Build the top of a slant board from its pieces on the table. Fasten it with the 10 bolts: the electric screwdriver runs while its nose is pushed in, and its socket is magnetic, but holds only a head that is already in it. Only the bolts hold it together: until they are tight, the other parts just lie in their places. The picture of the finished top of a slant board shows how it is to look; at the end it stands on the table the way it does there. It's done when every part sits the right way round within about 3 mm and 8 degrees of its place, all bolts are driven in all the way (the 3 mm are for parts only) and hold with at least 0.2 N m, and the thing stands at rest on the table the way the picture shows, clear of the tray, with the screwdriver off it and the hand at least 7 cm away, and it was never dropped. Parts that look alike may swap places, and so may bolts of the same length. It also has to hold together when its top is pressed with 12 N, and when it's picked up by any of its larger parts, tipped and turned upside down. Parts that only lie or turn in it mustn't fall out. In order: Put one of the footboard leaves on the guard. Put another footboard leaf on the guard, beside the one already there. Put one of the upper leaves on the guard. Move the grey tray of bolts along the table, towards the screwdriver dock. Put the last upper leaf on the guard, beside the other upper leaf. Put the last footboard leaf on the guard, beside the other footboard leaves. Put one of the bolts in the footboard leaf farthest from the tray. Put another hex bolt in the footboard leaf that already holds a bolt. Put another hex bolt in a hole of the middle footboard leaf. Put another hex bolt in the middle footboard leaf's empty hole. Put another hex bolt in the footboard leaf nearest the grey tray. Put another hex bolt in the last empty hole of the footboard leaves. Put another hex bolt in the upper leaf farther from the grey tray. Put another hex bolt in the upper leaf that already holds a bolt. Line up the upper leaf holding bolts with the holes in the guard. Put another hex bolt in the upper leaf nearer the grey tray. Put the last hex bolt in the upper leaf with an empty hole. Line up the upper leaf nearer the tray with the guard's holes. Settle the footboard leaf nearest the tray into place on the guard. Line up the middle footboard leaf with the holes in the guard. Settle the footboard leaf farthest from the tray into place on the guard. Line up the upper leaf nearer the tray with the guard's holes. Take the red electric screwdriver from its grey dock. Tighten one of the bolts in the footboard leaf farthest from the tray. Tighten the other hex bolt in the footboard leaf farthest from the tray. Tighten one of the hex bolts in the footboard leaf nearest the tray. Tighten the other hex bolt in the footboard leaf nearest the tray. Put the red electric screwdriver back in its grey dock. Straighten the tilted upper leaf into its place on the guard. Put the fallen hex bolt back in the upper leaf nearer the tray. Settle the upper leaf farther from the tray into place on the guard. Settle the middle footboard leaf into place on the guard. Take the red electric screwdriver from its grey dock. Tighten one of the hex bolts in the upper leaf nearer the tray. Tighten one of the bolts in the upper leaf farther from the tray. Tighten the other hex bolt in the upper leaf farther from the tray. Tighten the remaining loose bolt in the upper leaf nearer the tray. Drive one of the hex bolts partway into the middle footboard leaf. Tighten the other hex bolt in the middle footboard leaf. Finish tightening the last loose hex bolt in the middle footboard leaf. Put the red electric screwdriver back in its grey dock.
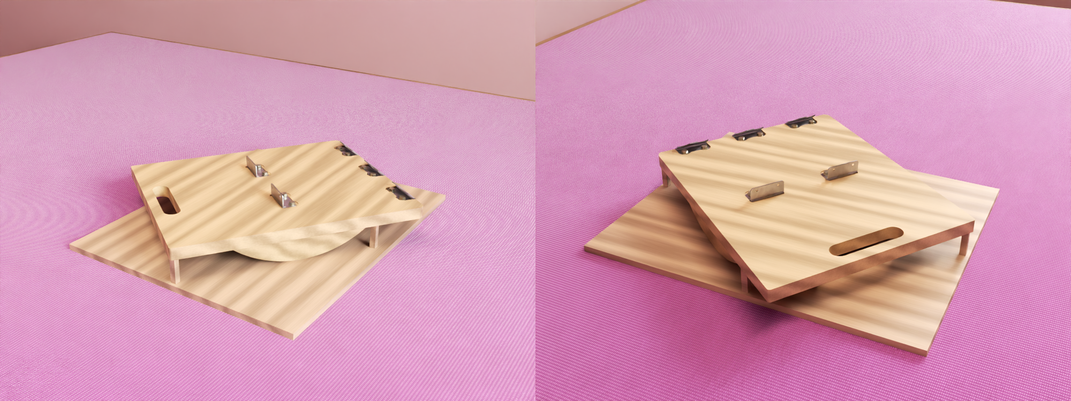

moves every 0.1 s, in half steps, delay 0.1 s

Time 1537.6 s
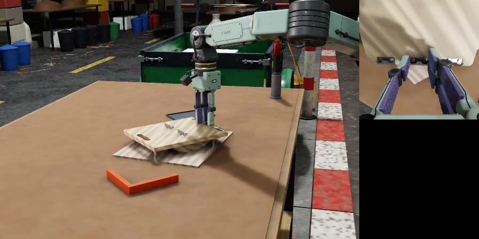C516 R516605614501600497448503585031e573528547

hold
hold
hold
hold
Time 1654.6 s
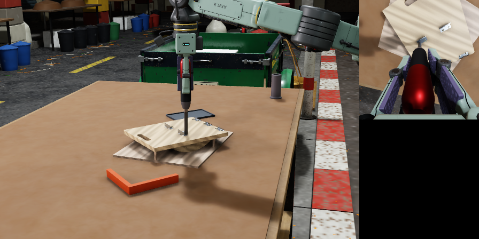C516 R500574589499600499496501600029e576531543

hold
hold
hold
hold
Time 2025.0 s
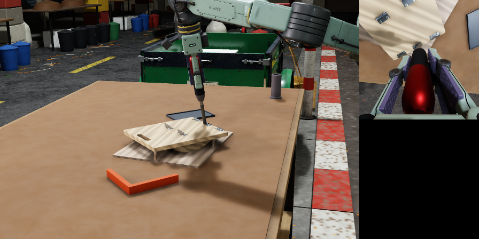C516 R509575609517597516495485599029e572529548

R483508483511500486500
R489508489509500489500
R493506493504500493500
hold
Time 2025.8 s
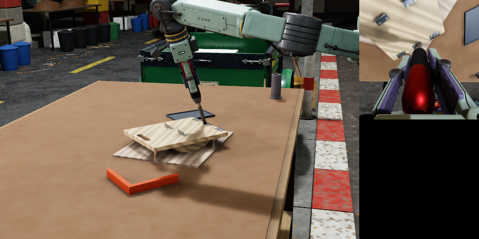C516 R505576606526593525493476597029e568535550

R508476506493500507500
R517470514487502515500
R524468522481502521500
R529472522480500522500
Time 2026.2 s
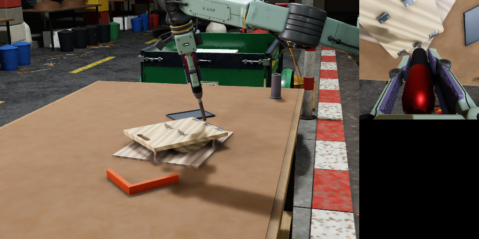C516 R507571608519596518495483598029e570530550

R538480513481500521500
R547490502484500518500
R550498499486500517500
R547502499489500514500
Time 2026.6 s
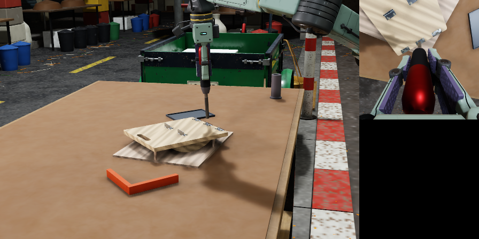C516 R516568610504600505496496600029e577521546

R528502500493500507500
hold
hold
hold
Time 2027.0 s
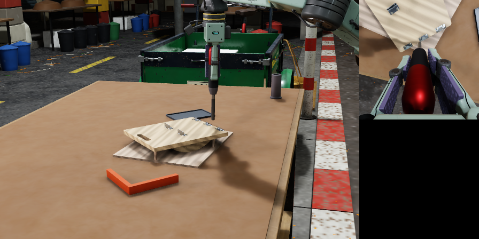C516 R521569610499600500497500600029e582518543

R501498499
hold
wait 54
R497498500
R489500500
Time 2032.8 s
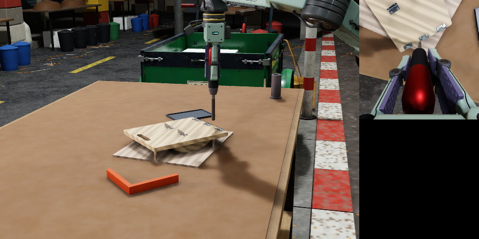C516 R521569610499600500497500600029e582518543

R482504501
R484510501
R492512500
R497506500
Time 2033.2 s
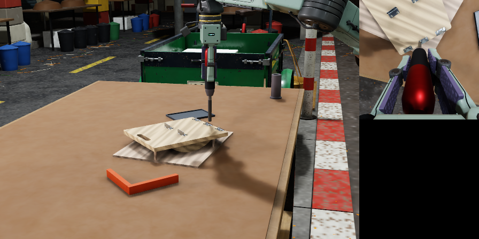C516 R518570610499600500497500600029e580519544

hold
hold
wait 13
R501500501
hold
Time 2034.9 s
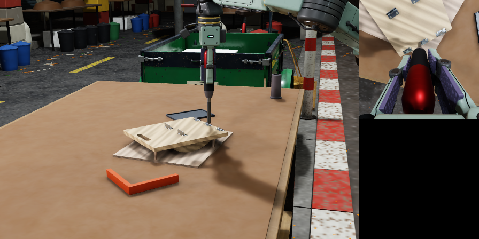C516 R518571610499600500497500600029e580519544

R501500501
hold
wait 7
R499500501
R499502501
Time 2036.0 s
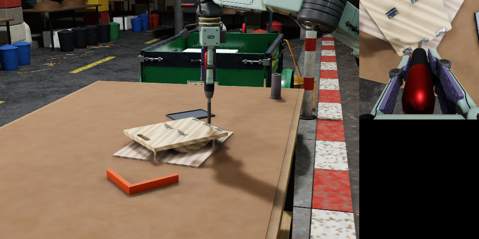C516 R518572610499600500497500600029e579519544

hold
R500502500
hold
R500500500
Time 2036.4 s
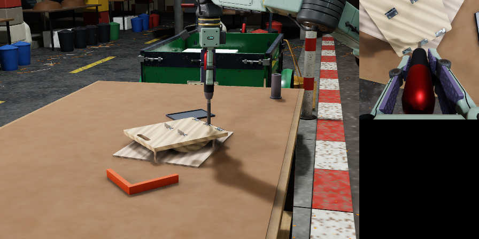C516 R518573611499600500497500600029e579519544

R500500500
hold
hold
hold
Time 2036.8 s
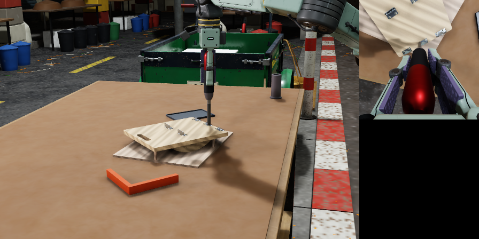C516 R518573611499600500497500600029e579520544

hold
hold
hold
hold
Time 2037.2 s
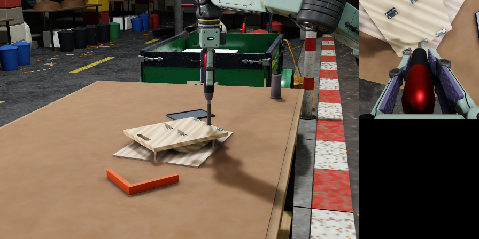C516 R518573611499600500497500600029e579520544

hold
hold
hold
hold
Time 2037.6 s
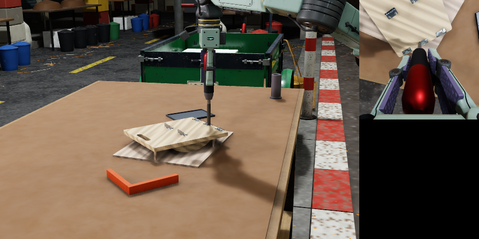C516 R518573611499600500497500600029e579520544

hold
R500500500
R500502500
R501502501
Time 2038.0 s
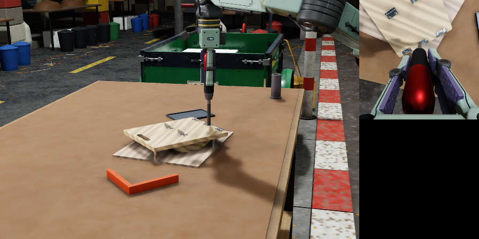C516 R518573611499600500497500600029e579520544

hold
R501504501
R500506500
R500508500
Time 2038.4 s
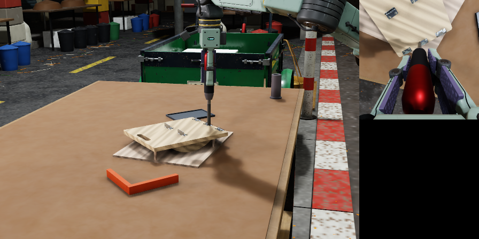C516 R518573611499600500497500600029e579520544

R500508500
hold
hold
hold
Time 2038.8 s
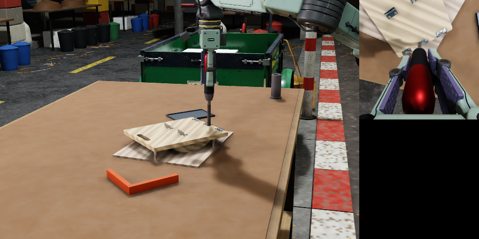C516 R518574611499600500497500600029e579520544

hold
hold
hold
hold
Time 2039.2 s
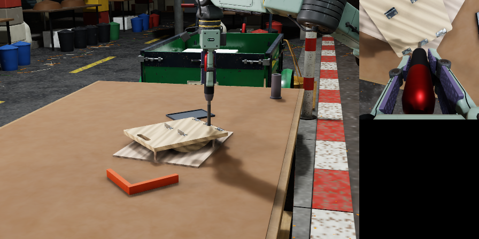C516 R518574611499600500497500600029e579520544

hold
hold
hold
R500506500
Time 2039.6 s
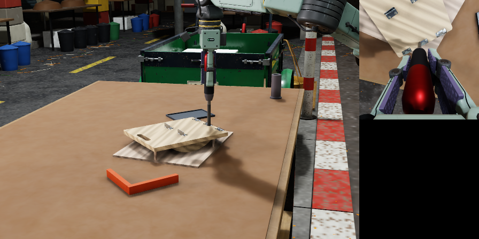C516 R518574611499600500497500600029e579520544

hold
R499508499
R499510499
R499510499
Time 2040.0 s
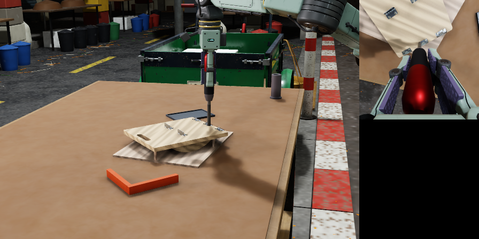C516 R518574611499600500497500600029e579520544

hold
R499510501
R499512501
R499512499
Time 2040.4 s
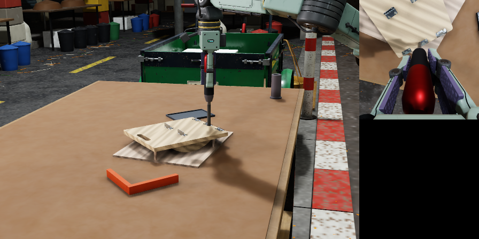C516 R518575611499600500497500600029e579520544

R499512499501500501500
R499512499
hold
hold
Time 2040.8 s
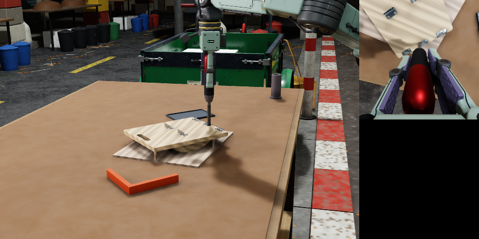C516 R518575611499600500496500600029e579521544

R499512499
hold
hold
hold
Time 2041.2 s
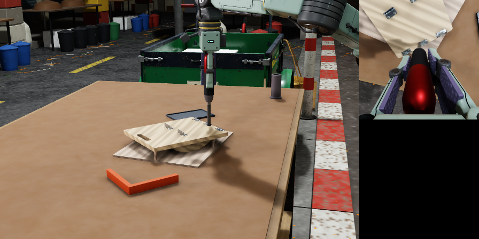C516 R518575611499600500497500600029e579521544

hold
hold
hold
hold
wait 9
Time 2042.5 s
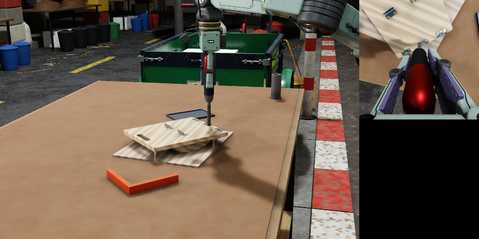C516 R518575611499600500497500600029e579521544

hold
hold
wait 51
R499510496501500499500
R494506491504500496500
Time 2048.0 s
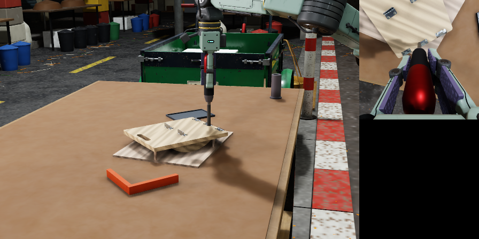C516 R518575611499600500497499600029e579521544

R489502486510500490500
R480502480514500486500
R478504477517500483500
R476508476519500482500
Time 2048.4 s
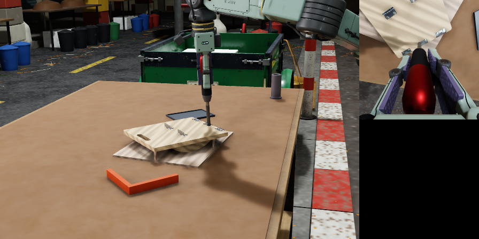C516 R515574607507599509496491600029e578524543

R476512476519500482500
R480512477517500483500
R483510480514500486500
R488510481511500489500
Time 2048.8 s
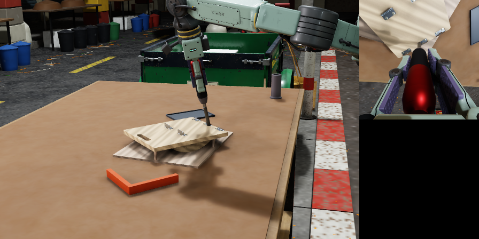C516 R510575603520595523494478597029e575531543

R490508487506500492500
R494506494503500494500
R499502499499500499500
R500500500
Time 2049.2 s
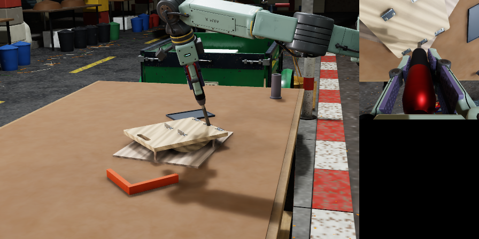C516 R508576601525593528493473596029e573534544

R501496501
R500490503
R507480507493500507500
R514472514487500513500
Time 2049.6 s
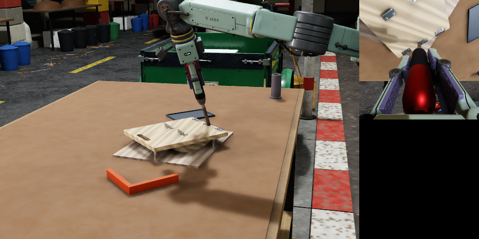C516 R508575601524593527493474596029e573534544

R521468521481500518500
R524470527479500521500
R529470536479500521500
R536468549481500518500
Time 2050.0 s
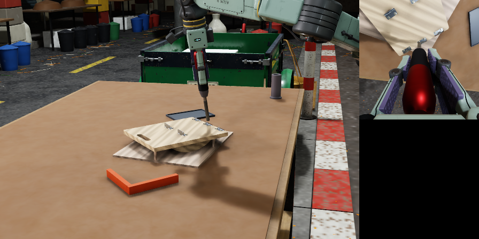C516 R513570606510599513495487599029e577525544

R540470556483500514500
R540474559486500514500e494478520
R528482540491500508500e487502513
R511492517497500503500
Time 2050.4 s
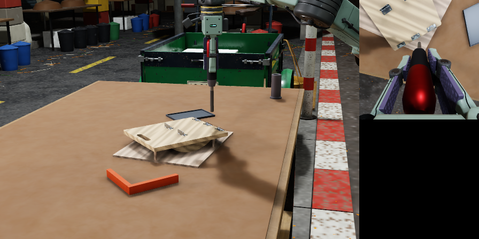C516 R521564617499600501496499600029e578517547

hold
hold
hold
hold
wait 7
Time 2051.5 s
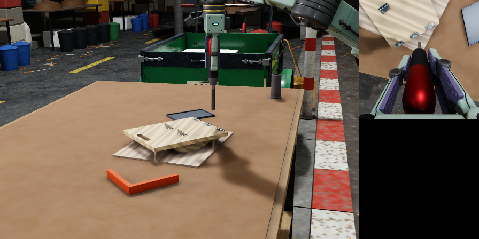C516 R521564618499600501496499600029e577518548

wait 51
R504496504
R514486520
R525476540499502501500
R539472563499506501500
R548476578500510500500e475490538
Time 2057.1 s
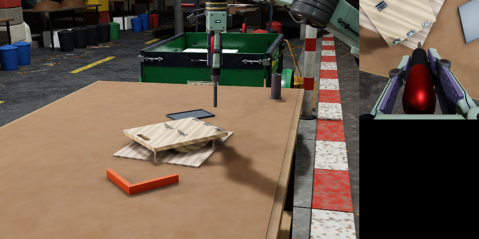C516 R524561622498600500497500600029e577516550

R550484588501516499500e458516543
R550492588501518499500
R550496588500520497500
R551494587500522500500
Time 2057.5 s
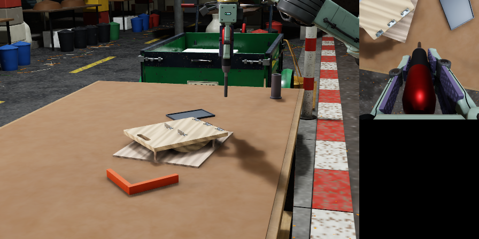C516 R534558640499600501507500600029e570516558

R551494587500522500500
R551494587500520500500e474494565
R553492586501520499500
R550492583501520499500
